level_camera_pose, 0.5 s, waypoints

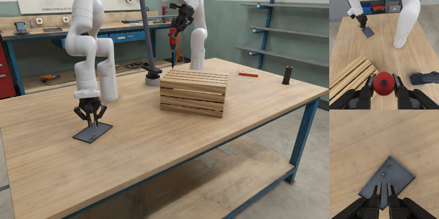R -293 475 847, 0 100 0, -97 0 -24, 11. L 48 182 1272, -51 81 -29, -48 1 88, 37. Camera 534, 0 44 90, 100 0 0
R427619462500600500403500476011 L512546568449581471452501588037

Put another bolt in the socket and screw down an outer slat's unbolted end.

L512547568449581471452501588027
